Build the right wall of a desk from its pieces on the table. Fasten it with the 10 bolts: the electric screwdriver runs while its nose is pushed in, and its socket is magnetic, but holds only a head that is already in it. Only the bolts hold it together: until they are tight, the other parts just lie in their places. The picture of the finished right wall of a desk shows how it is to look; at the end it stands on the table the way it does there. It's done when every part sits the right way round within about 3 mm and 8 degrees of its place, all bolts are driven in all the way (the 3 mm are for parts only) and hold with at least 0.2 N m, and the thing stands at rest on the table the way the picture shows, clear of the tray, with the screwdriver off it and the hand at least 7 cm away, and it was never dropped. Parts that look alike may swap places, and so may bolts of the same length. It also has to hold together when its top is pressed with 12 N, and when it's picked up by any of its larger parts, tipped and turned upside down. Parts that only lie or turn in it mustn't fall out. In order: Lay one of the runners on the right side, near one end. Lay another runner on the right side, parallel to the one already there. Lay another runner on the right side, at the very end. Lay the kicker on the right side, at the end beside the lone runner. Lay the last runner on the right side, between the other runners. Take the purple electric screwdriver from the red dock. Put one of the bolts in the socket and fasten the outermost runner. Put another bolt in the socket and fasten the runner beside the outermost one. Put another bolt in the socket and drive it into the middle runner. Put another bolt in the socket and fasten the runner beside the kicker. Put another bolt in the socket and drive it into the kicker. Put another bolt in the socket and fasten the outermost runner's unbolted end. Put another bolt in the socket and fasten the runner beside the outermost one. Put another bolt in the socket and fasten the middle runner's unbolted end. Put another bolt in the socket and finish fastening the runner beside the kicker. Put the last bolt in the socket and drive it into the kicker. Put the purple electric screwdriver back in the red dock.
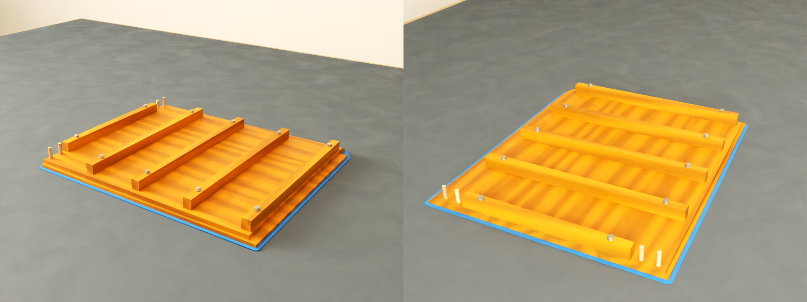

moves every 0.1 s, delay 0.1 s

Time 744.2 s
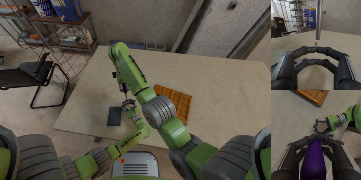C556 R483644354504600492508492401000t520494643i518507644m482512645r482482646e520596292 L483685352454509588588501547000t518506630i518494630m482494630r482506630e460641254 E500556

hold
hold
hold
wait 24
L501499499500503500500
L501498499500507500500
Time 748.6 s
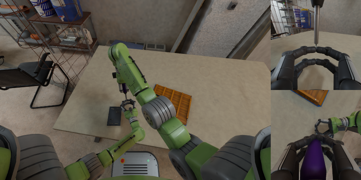C556 R483644354504600492508492401000t520494643i518507644m482512645r482482646e520597292 L484683352468509594595501532000t518506630i518494630m482494630r482506630e452641248 E500556

hold
hold
hold
hold
hold
hold
hold
hold
hold
hold
hold
hold
hold
hold
hold
hold
hold
hold
hold
hold
hold
hold
hold
Li500505496
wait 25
R501497499 L501501499
R501494499 L501502498
R501492499 L501504498
R500490500 L500505498
R500489500 L500506498t500499500i500505497m500505498
R509490499 L493504498495500499500i500501500m500501499r500498499
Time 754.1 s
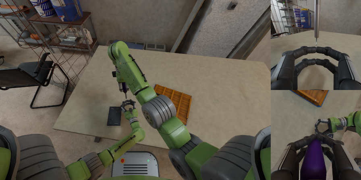C556 R483642354504600492508492401000t520494643i518507644m482512645r482482646e520595293 L484685352468509594595501533000t518506630i518495629m482494630r482506630e452641249 E500556

R522492497 L485501498489501496500t500502500i500497501m500498500r500502500
R536493493 L478498498486499488500t500508500i500492501m500493500r500507500
R546494489 L476496498486495479500t500502500i500498501m500499500r500501500
R551497486 L478496498490490470500t500505500i500494500m500495500r500505500
R551501485501500500500e526510478 L483497498494486464500t500501500i500499500m500499500r500502500
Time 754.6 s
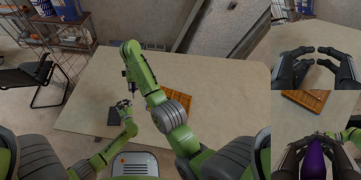C556 R499639352503600493508493401000t520494643i518507644m482512645r482482646e528594288 L474686352469534589592487537004t518510630i518490630m482490630r482510630e446639242 E500556

R550504484e524516478 L486499497497482462500t500506500i500494500m500494500r500506500e497494492
R550505483500499500500e522519478 L488499497499479462500t500501500i500499500m500499500r500501500
R550505484500499500500 L489499496500478463500t500504500i500495500m500495500r500505500e501495495
R544507487500500500500e517516483 L490500496500477464500
R526503493 L494497498500483475500e502496499
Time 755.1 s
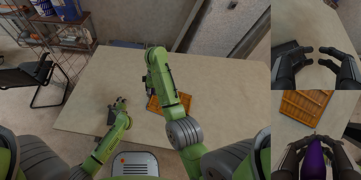C556 R524640344502600495509495401000t520494643i518507644m482512645r482482646e540602275 L466686350473558577547438563014t518515630i518485630m482485630r482515630e443636237 E500556

L497500498500492489500
L499499499500498498500
hold
hold
R500498498
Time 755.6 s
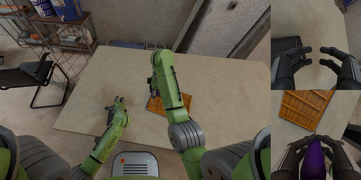C556 R528642343502600494509494401000t520494643i518507644m482512645r482482646e542604273 L465686350474563573528432568018t518517630i518483630m482483630r482517630e444635236 E500556

hold
hold
hold
hold
hold
hold
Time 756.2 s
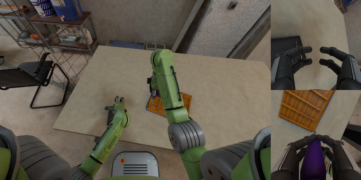C556 R528642343502600494509494401000t520494643i518507644m482512645r482482646e542604273 L465686350474563573528432568018t518517630i518483630m482483630r482517630e444635236 E500556

hold
hold
hold
hold
hold
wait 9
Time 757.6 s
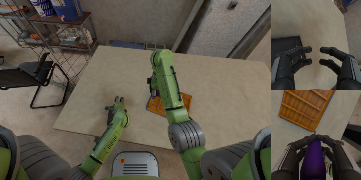C556 R528642343502600494509494401000t520494643i518507644m482512645r482482646e542604273 L465686350474562573529432568018t518517630i518483630m482483630r482517630e444635236 E500556

hold
hold
hold
hold
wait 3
R500499499 L500500499
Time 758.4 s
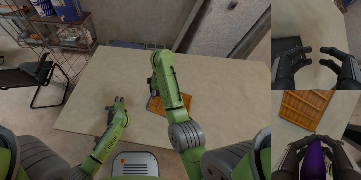C556 R528642343502600494509494401000t520494643i518507644m482512645r482482646e542604273 L465686350474562573529432568018t518517630i518483630m482483630r482517630e444635236 E500556

Le501496501
L500500499e501492502
Le502488503
Le502487503
Le502488503
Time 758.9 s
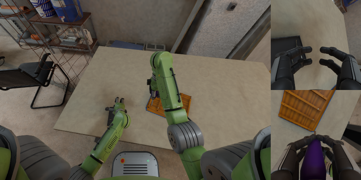C556 R528645343502600494509494401000t520494643i518507644m482512645r482482646e542607273 L465689350474562573528432568018t518517630i518483630m482483630r482517630e444635237 E500556

R500498499 L500499499
Le501494501
hold
hold
hold
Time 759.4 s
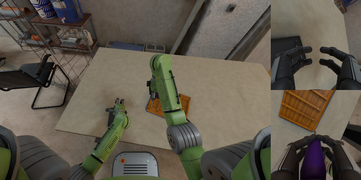C556 R528648343502600494509494401000t520494643i518507644m482512645r482482646e542609273 L465693350474562573529432568018t518517630i518483630m482483630r482517630e445634238 E500556

hold
hold
hold
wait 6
R503499498 L498499499500496495500t500505500i500495500m500495500r500504500
R507500496501500500500 L495499498500487485500t500509500i500491500m500491500r500509500
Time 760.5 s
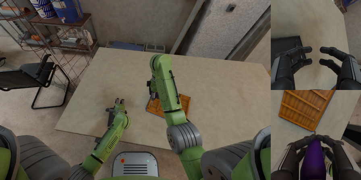C556 R528648343502600494509494401000t520494643i518507644m482512645r482482646e542609273 L465692350474562573529432568018t518517630i518483630m482483630r482517630e444634238 E500556

R513501494 L493499497499479476500r500508500
R517502493 L492499496499474472500
R520502493501500501500 L492498497499471471500
R522502493 L492499498498470472500
R524503492 L493499498498469473500
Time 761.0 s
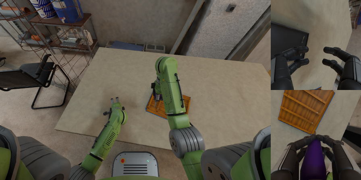C556 R535649341501600496509496400000t520494643i518507644m482512645r482482646e545611269 L461693348476574563474432569035t518526630i518474630m482474631r482526631e446634238 E500556

R525503491501500500500 L492499497498468474500
R525504491 L492499497497467475500
R525504491501500500500 L492499497497467477500
R525504492 L493500497497466478500
R524504492 L493500498496465480500
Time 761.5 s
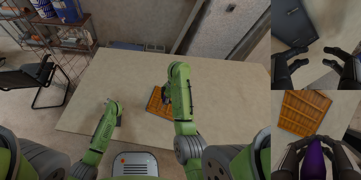C556 R548652337500600497509497400000t520494643i518507644m482512645r482482646e548613263 L457694346482586547415462537036t518526630i518474630m482474631r482526631e448635242 E500556

R522504493 L492500498495464481500
R521504493501500500500 L492499498495464482500
R520503493 L492499497495463483500
R519502492 L491499496494463485500
R519501492 L490499496494462487500
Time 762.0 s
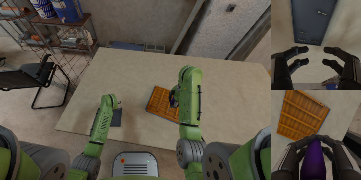C556 R560655334500600498509498400000t520494643i518507644m482512645r482482646e550615260 L454694344488595530403495476036t518526630i518474630m482474631r482526631e450635249 E500556

R519501493 L491499497494462488500
R518501494 L491500497493461489500
R517502494 L491500497493461491500
R517502495 L491501497492461493500
R516502495 L492503498492461494500e499495521
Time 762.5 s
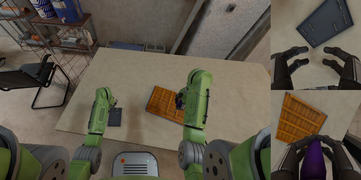C556 R569656331500600499509499400000t520494643i518507644m482512645r482482646e551616258 L450695342494599512443507418036t518526630i518474630m482474631r482526631e450634258 E500556

R514501495 L493508498493467495500
R511500496 L495515498496480497500
R507499497 L498516498498491499500
L499509498
R500498498
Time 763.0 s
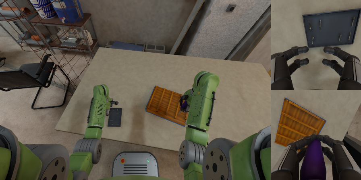C556 R576658329500600498509498400000t520494643i518507644m482512645r482482646e552617257 L448700341499600500487500401036t518526630i518474630m482474631r482526631e449635265 E500556

hold
L500499499
hold
hold
R500499499
R500501499
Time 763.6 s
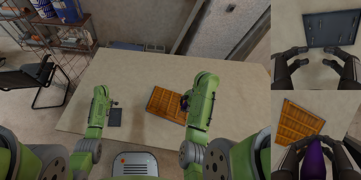C556 R576658329500600498509498400000t520494643i518507644m482512645r482482646e552616257 L448701341498600500487500401036t518526630i518474630m482474631r482526631e449635265 E500556

R500504499
R500506499
R500507499
R500506499
R499505499
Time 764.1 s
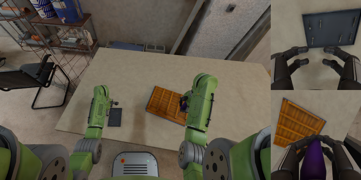C556 R577662329500600498509498400000t520494643i518507644m482512645r482482646e552618257 L448701341498600500487500401036t518526630i518474630m482474631r482526631e449635265 E500556

R499503499
hold
R500500499
hold
hold
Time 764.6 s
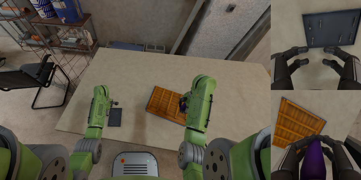C556 R577664329500600498509498400000t520494643i518507644m482512645r482482646e552620257 L448701341498600500487500401036t518526630i518474630m482474631r482526631e449635265 E500556

hold
hold
hold
hold
hold
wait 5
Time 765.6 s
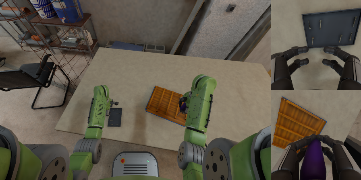C556 R577664329500600498509498400000t520494643i518507644m482512645r482482646e552620257 L448701341498600500487500401036t518526630i518474630m482474631r482526631e449635265 E500556

hold
hold
hold
hold
hold
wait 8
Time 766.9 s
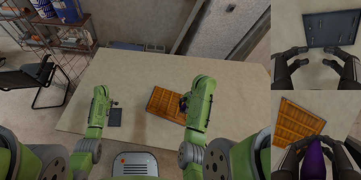C556 R577664329500600498509498400000t520494643i518507644m482512645r482482646e552620257 L448701341498600500487500401036t518526630i518474630m482474631r482526631e449635265 E500556

hold
hold
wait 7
R499498499
R498499499
R498500499
